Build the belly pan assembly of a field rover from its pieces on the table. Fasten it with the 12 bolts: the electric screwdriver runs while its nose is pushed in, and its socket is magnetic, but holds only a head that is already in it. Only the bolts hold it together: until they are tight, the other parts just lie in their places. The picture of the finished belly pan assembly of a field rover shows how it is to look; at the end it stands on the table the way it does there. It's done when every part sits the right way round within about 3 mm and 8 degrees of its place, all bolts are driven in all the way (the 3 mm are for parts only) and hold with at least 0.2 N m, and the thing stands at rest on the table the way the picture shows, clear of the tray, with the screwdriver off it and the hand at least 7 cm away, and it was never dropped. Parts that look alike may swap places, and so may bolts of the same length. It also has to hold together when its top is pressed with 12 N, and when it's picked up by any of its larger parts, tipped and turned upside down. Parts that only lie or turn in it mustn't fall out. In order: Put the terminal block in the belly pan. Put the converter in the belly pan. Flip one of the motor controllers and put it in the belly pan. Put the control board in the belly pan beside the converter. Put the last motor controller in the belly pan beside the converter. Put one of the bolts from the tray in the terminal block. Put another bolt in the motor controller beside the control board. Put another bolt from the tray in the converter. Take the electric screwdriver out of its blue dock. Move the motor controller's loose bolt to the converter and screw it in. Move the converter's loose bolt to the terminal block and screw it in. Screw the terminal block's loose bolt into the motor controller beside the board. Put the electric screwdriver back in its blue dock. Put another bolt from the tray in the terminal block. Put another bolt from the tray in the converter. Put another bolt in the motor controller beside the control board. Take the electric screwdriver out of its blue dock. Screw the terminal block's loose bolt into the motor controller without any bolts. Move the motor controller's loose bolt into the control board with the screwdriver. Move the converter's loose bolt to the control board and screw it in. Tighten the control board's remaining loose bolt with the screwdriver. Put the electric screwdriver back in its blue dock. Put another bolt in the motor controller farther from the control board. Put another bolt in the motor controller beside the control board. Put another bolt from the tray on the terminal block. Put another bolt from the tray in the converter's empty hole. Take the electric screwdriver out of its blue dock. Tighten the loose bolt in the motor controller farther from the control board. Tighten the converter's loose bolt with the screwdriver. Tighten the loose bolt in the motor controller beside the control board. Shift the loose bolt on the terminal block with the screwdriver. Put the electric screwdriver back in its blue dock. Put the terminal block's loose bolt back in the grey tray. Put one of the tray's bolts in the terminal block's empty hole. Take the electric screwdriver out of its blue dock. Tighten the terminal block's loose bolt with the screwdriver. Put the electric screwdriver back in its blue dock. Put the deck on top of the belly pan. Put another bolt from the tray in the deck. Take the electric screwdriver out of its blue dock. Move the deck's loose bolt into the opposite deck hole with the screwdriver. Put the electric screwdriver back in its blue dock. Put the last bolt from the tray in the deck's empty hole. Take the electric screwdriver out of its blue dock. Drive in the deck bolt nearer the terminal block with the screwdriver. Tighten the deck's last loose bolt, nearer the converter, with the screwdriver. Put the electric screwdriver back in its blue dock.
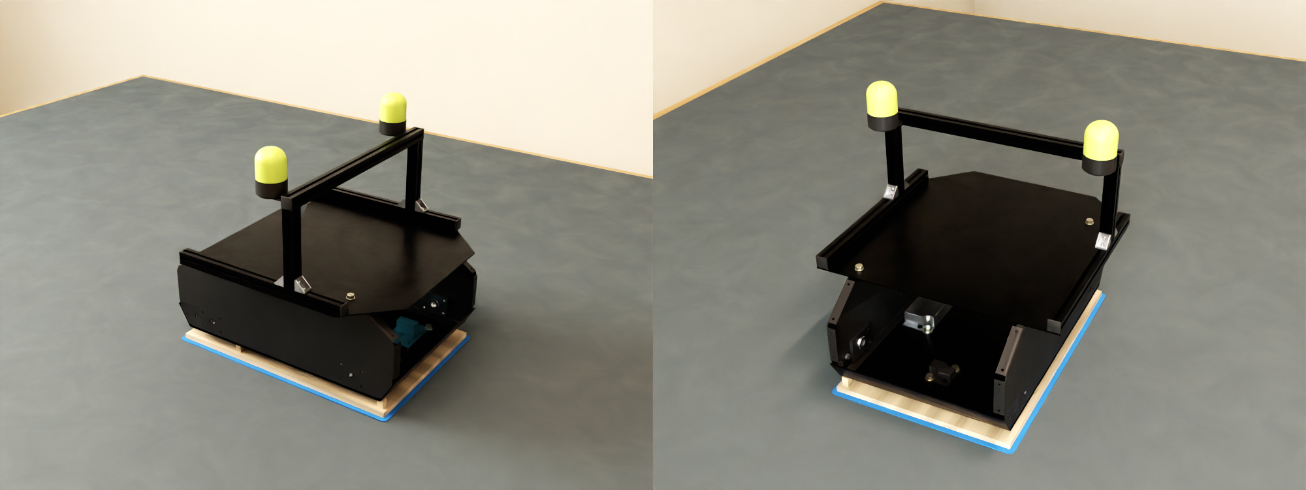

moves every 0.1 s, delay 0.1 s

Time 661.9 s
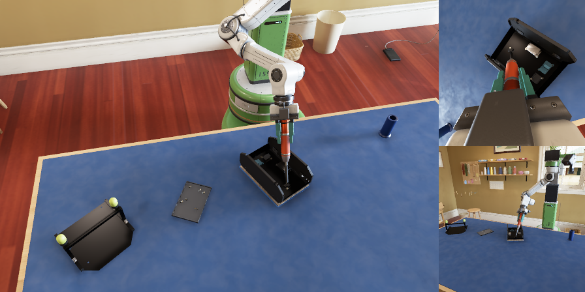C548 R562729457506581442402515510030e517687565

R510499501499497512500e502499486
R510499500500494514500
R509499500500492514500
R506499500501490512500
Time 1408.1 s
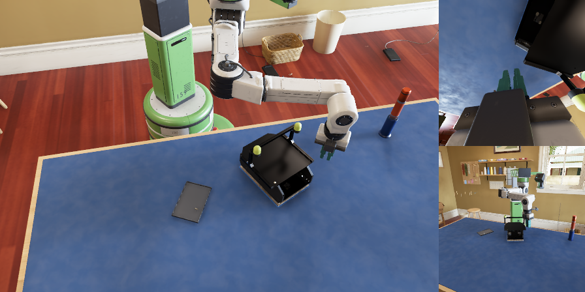C548 R595727443505599511406500535012e511664462

R536485528497479499500e529491501
R541483531497476498500
R542482532498476498500
R542484533498476499500e540492506
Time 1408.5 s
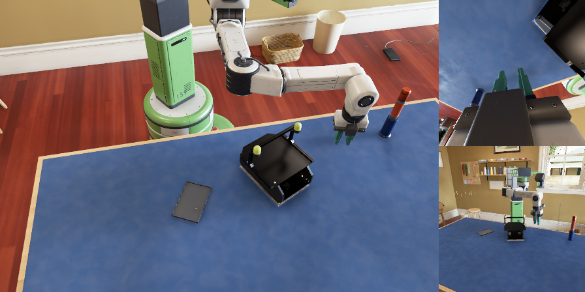C548 R612720456503600509400503502036e524661463

R543484532497476499500
R543483530497475499500
R542484529498475499500e542492514
R541483529498476499500
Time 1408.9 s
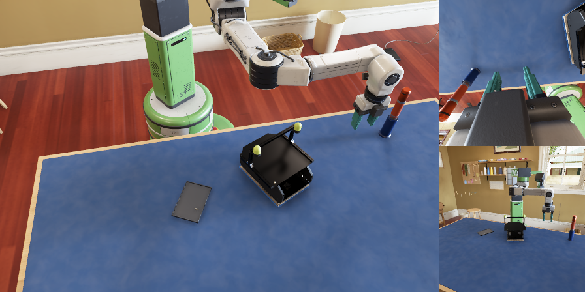C548 R628714467502600507405504470050e538658466

R540482530498476499500
R541482530498476499500
R542484529498476499500e543492525
R542485528498476500500
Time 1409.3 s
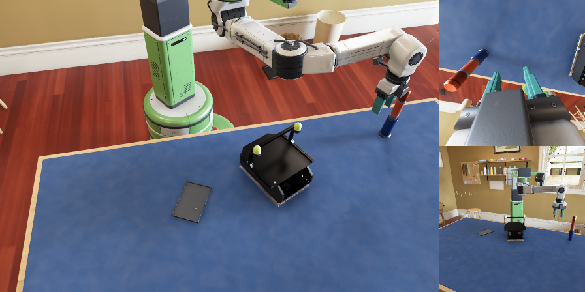C548 R645707480501600504422504438050e556655475

R541484530498475500500
R540484532498475500500
R539484530498476500500e540492540
R534489526498479500500
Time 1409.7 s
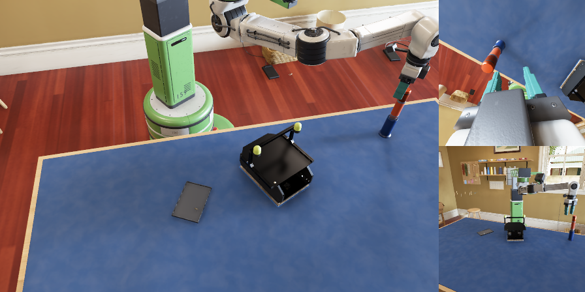C548 R663700493500600502449502414050e575653489

R525500519498485499500
R515508512499491499500
R507505505
hold
